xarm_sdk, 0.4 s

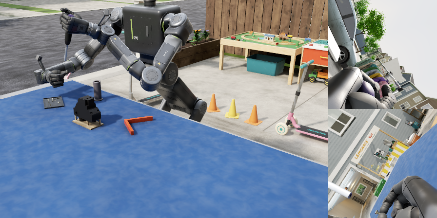R 474 -116 940, -56 80 20, 82 57 0, 0, tips 18 40 106, 19 53 108, 6 44 69, -10 41 62, -21 40 56. L 481 -115 1227, 24 -87 42, -95 -30 -8, 0, tips 37 -64 103, 20 -34 72, 5 -33 71, -9 -30 67, -22 -31 61. Base. Camera 1397 1328 1423, -69 -62 -38, -66 75 0
right.set_servo_cartesian([474.5, -116.5, 939.9, 0.4, -78.5, -55.4])
right.set_gripper_position(0)
right.move_thumb(17.9, 40.3, 106.1)
right.move_index(19.0, 53.1, 107.6)
right.move_middle(6.0, 43.9, 69.2)
right.move_ring(-9.9, 41.0, 61.6)
right.move_little(-21.2, 40.2, 56.1)
left.set_servo_cartesian([480.6, -114.7, 1227.1, -10.5, -64.6, 117.1])
left.set_gripper_position(0)
left.move_thumb(37.3, -63.6, 102.6)
left.move_index(19.7, -34.1, 72.3)
left.move_middle(5.2, -33.1, 71.2)
left.move_ring(-9.2, -29.7, 66.6)
left.move_little(-21.5, -30.6, 61.4)
base.move(0.0, 0.0, 0.0)

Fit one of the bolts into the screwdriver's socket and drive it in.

right.set_servo_cartesian([474.5, -116.7, 940.0, 0.4, -78.5, -55.5])
right.move_thumb(17.9, 41.3, 104.9)
right.move_index(18.9, 51.4, 106.7)
right.move_middle(5.8, 44.0, 69.5)
right.move_little(-20.9, 40.2, 56.2)
left.set_servo_cartesian([491.1, -174.6, 1195.2, -32.8, -78.8, 138.4])
left.move_thumb(34.8, -65.6, 102.3)
left.move_index(22.4, -46.2, 57.3)
left.move_middle(5.4, -44.2, 59.3)
left.move_ring(-10.6, -40.8, 52.6)
left.move_little(-21.9, -41.5, 47.2)
base.move(0.0, 0.1, 0.0)
